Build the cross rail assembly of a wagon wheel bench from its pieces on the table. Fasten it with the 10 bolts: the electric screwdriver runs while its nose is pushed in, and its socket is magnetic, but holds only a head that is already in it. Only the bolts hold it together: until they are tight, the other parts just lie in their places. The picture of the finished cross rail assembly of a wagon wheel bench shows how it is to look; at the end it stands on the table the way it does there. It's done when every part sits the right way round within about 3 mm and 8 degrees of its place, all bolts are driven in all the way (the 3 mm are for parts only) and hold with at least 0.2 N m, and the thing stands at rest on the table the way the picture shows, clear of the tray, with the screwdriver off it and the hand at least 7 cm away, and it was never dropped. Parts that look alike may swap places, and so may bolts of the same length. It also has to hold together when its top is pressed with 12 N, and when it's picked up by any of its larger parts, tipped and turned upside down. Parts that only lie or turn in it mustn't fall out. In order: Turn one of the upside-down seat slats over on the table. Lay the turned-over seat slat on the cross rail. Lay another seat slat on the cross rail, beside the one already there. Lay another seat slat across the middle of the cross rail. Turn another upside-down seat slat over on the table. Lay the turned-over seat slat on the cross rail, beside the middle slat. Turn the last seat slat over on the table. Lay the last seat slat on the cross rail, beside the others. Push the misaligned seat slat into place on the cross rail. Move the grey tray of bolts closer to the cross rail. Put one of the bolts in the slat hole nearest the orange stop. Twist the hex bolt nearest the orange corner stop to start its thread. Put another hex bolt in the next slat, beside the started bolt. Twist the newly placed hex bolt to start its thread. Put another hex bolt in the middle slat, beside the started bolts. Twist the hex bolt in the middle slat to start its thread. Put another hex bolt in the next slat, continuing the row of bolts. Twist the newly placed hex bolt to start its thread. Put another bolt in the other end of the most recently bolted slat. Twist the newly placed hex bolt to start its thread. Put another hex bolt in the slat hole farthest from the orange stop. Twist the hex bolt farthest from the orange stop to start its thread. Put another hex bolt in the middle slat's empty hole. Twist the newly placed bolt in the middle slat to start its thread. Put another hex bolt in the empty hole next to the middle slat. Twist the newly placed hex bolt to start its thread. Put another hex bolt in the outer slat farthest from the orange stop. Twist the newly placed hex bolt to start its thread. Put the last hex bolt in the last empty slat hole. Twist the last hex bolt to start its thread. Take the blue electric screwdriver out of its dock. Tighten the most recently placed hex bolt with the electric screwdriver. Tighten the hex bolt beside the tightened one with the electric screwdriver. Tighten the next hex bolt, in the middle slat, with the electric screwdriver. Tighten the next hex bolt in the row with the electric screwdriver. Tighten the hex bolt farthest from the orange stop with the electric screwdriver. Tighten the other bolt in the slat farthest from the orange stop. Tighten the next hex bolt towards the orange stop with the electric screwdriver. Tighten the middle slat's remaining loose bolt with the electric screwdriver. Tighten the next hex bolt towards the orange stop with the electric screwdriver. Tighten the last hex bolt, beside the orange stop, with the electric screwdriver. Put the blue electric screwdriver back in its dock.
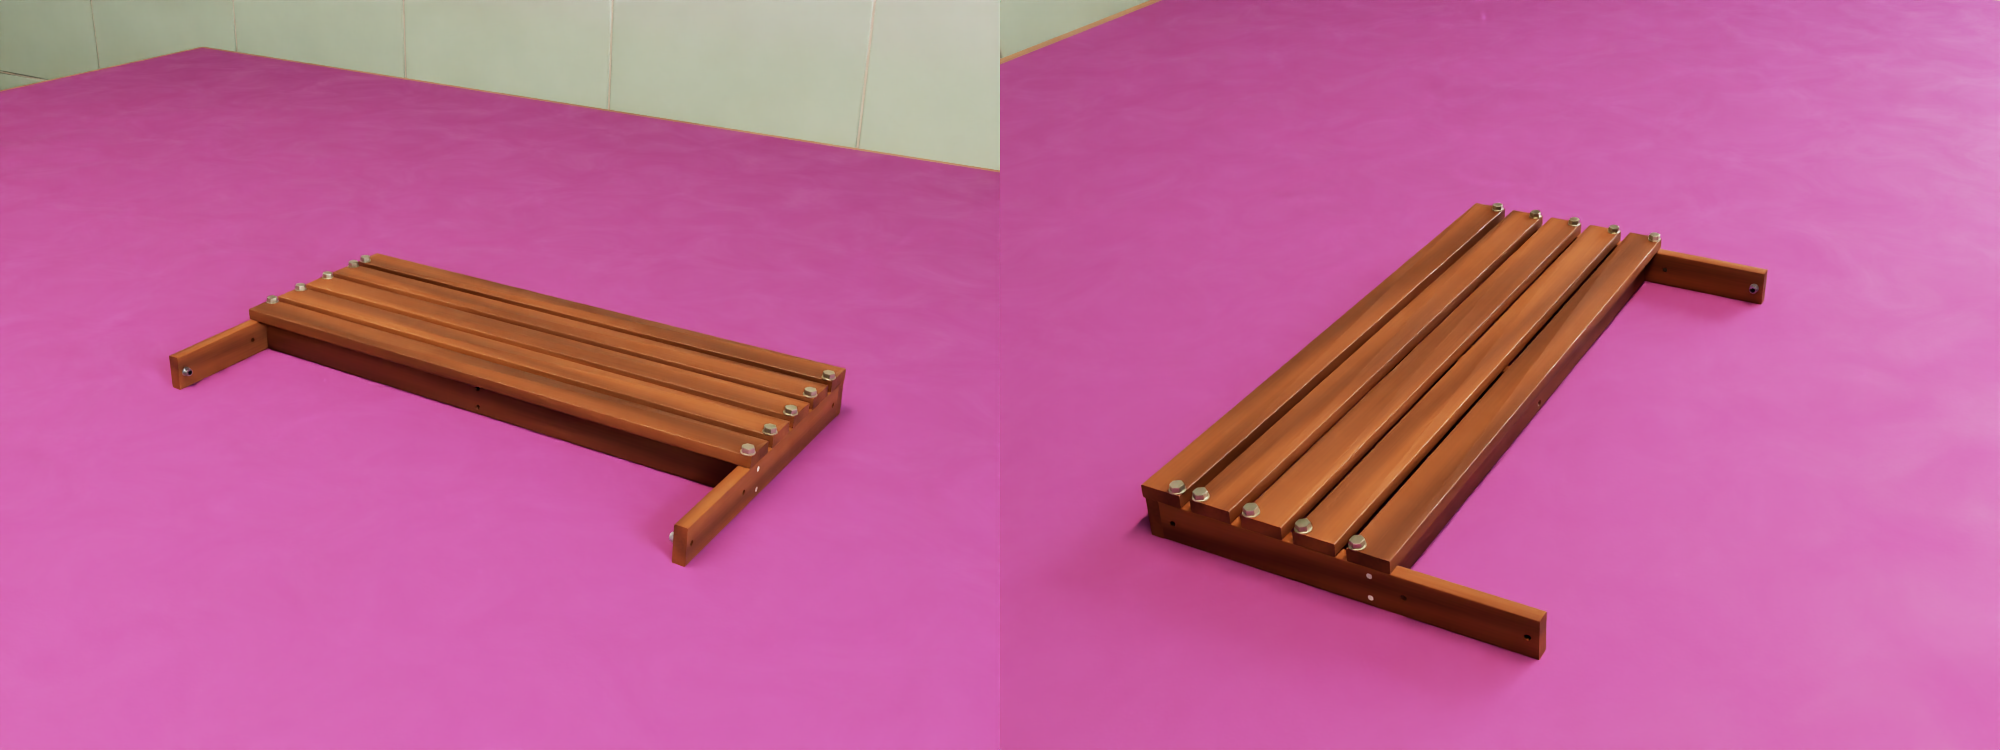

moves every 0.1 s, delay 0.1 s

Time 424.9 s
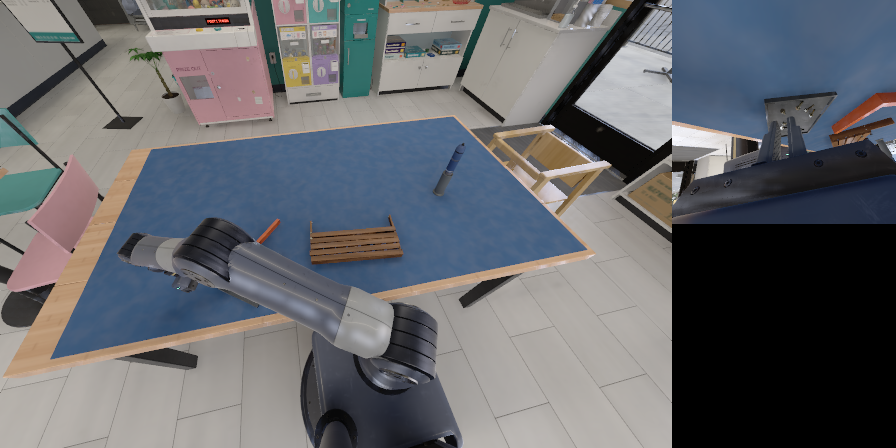C553 R419668319564576494510500600012e453584298

hold
R501499500
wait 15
R501501501
R501502503
